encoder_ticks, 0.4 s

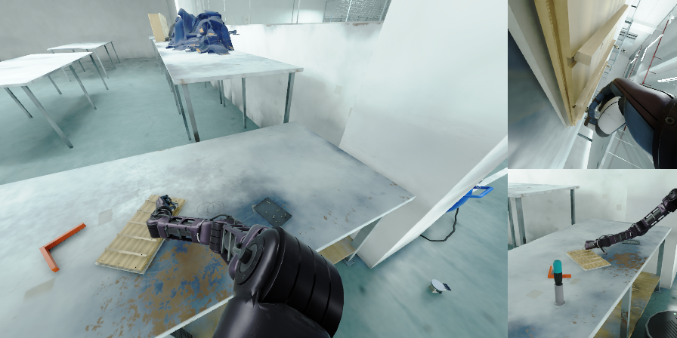R joints 31 29 -29 59 -32 -56 14, 582 -444 33, -2 -89 -45, 100 -2 -1, 0, tips 15 34 90, 16 44 92, 5 37 61, -8 34 54, -18 33 48. Torso joints 667. Base. Head -70 39. Camera 80 -83 639, 26 -73 -63, -94 -33 0
2404,2379,1717,2716,1682,1406,2208,0,15,34,90,16,44,92,5,37,61,-8,34,54,-18,33,48,667,0,0,2048,1246,2492

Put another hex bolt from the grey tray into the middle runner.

2396,2397,1729,2778,1718,1374,2167,0,14,35,90,16,43,91,5,36,60,-9,34,54,-18,33,48,667,0,0,2048,1247,2493
